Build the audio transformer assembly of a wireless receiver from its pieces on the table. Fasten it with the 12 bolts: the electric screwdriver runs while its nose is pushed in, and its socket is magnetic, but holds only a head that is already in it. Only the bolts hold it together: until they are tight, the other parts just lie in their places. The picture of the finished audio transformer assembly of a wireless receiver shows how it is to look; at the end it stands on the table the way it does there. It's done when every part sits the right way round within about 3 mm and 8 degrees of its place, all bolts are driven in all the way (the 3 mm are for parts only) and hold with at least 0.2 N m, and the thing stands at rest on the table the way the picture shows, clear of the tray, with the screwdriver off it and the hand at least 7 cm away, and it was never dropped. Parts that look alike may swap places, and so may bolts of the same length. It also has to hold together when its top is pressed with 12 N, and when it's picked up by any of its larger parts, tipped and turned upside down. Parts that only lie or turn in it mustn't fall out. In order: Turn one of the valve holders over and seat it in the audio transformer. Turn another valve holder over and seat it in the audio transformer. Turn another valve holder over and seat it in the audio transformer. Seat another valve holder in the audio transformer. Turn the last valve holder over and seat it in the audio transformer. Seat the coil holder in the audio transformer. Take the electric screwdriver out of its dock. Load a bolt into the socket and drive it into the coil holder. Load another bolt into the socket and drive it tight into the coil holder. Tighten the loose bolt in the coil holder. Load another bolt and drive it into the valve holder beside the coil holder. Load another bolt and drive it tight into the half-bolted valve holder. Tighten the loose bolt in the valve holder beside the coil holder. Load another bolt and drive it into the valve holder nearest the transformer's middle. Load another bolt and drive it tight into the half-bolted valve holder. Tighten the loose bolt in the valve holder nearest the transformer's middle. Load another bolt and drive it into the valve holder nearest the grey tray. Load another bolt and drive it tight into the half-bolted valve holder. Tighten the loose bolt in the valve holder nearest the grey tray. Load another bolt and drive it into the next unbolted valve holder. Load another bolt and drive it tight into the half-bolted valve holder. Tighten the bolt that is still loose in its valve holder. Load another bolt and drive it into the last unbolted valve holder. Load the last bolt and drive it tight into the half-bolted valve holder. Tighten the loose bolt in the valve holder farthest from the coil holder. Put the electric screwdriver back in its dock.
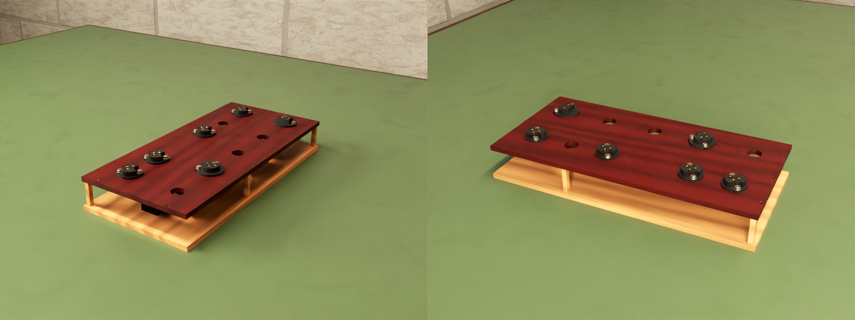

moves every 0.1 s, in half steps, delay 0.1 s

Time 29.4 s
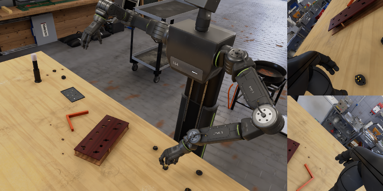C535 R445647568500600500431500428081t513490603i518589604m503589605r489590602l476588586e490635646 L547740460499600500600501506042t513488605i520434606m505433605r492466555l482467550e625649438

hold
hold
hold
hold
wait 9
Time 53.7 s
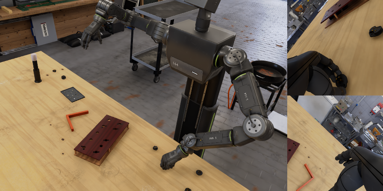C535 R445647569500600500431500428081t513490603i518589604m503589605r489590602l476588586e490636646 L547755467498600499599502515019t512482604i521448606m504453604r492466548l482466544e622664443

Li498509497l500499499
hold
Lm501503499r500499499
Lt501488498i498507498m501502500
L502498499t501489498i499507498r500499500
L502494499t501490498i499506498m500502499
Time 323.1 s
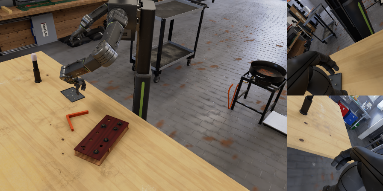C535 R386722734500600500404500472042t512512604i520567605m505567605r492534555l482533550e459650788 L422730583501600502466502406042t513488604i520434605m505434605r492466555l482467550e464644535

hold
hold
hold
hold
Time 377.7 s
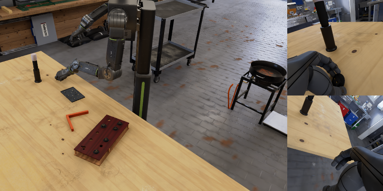C535 R386722733500600500404500471042t512512604i520567605m505567605r492534555l482533550e459650788 L373754654474587542592508539028t513482605i520443606m506441606r492466555l482467550e467705602

Lt500493498i499502499m500503499r500500498l500500498
Lt500492498i499503499m500504499
Lt500493499r500500498l501500498
Lr500500498l501500498
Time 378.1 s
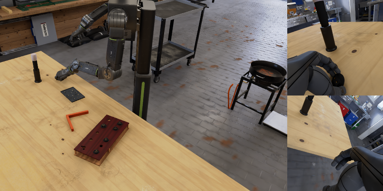C535 R386722733500600500404500471042t512512604i520567605m505567605r492534555l482533550e459650788 L373754654474587542592508539027t513481604i520443605m506441605r492466553l482467548e467705602

Lr500500498
Lr500500498l500499498
Lr500500498
Lr500499498
Ll500499499
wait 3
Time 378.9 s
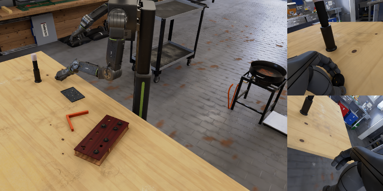C535 R386722733500600500404500471042t512512604i520567605m505567605r492534555l482533550e459650788 L373754654474587542592508539027t513481605i520443605m506441605r492465550l482466545e467705602

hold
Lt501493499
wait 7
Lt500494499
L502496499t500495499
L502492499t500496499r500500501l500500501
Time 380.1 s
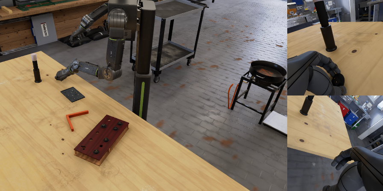C535 R386722733500600500404500471042t512512604i520567605m505567605r492534555l482533550e459650788 L373754654474587542592508539027t513481605i520443605m506441605r492465550l482466545e467705602

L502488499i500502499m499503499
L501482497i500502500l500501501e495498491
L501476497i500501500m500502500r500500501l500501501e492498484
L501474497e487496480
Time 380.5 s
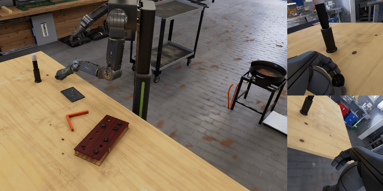C535 R386722733500600500404500471042t512512604i520567605m505567605r492534555l482533550e459650788 L373753654474587542592508539027t513482605i520443605m505441605r492465551l482466546e467705601

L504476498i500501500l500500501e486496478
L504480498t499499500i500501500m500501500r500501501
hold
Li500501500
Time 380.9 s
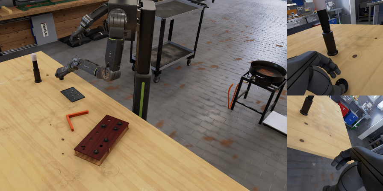C535 R386722733500600500404500471042t512512604i520567605m505567605r492534555l482533550e459650788 L373748654474587542592508539021t513477604i520444605m505443605r492466552l482466547e466704598

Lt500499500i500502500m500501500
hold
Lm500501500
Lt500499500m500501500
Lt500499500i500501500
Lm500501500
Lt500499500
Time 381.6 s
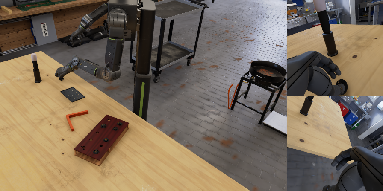C535 R386722733500600500404500471042t512512604i520567605m505567605r492534555l482533550e459650788 L373748654474587542592508539017t513476604i520447605m505445605r492466552l482466547e466704597

Lt500499500i500501500m500501500
Lt500499500
Lt500499500m500501500
Lt500499500i500501500
Lt500499500m500501500
Lt500499500
Lt500502500i500498500m500498500r500500501l500500501
Lt500508500i500491500m500492500r500500502
Lt500513500i500486500m500488500l500500501
Lt500512500i500487500m500489500r500500503l501501502
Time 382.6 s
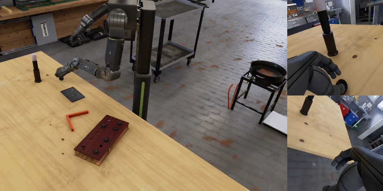C535 R386722733500600500404500471042t512512604i520567605m505567605r492534555l482533550e459650788 L373748654474587542592508539019t513476604i520446605m505445605r492466553l482466548e466704597

hold
Li500497500
Ll500500501
hold
L505498497
L511498495
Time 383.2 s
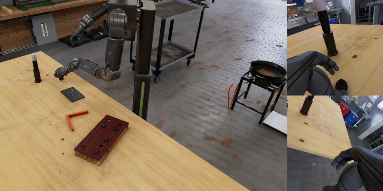C535 R386722733500600500404500471042t512512604i520567605m505567605r492534555l482533550e459650788 L373748654474587542592508539042t513488604i520433605m505434605r492466556l482467550e466704597

L517494494
L521490494
L520492494
hold
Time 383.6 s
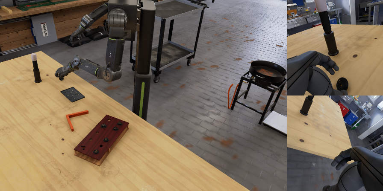C535 R386722733500600500404500471042t512512604i520567605m505567605r492534555l482533550e459650788 L376747653474587542592508539042t513488604i520433605m505434605r492466556l482467550e467704596

hold
hold
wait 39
L499500498
L494504501500496500500e490500507
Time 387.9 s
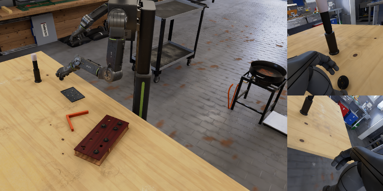C535 R386722733500600500404500471042t512512604i520567605m505567605r492534555l482533550e459650788 L377747653474587542592508539042t513488604i520433605m505434605r492466556l482467550e469704596

L487510505500490500500e482502514
L483516506500488500500
L483520506500488500500e477502521
L489522505
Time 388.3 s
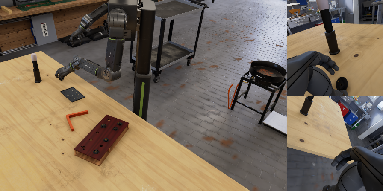C535 R386722733500600500404500471042t512512604i520567605m505567605r492534555l482533550e459650788 L374749654472587541590508544042t513488604i520433605m505434605r492466556l482467550e467705598

L496522502
L502520499
L504516498
L502512499
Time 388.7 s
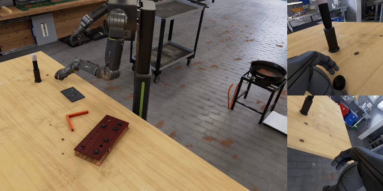C535 R386722733500600500404500471042t512512604i520567605m505567605r492534555l482533550e459650788 L373752654471587540589508546042t513488604i520433605m505434605r492466556l482467550e465705600

L503508501
hold
L502502499
hold
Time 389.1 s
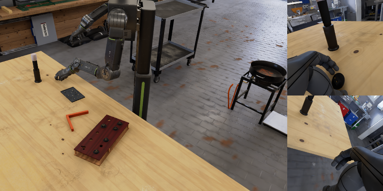C535 R386722733500600500404500471042t512512604i520567605m505567605r492534555l482533550e459650788 L373754655471587540589508546042t513488604i520433605m505434605r492466556l482467550e465705601

Lt500496501i500503500m500503500
Lt500495501i500505500m500505500
Li500505500
Lt499495500i500505500m500505500
Lt499495500i500505500m500505500
Lt499495499i500505500m500505500
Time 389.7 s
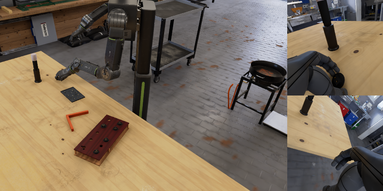C535 R386722733500600500404500471042t512512604i520567605m505567605r492534555l482533550e459650788 L373754655471587540589508546034t514485605i520439605m505439605r492466556l482467550e465705601

Lt499495500i500505500m500505500
Lt499499500i500505500m500499500
Lt500496499i500502499m500501499r500500499
Lt500492498i499502499m500503499r500500498l500500498
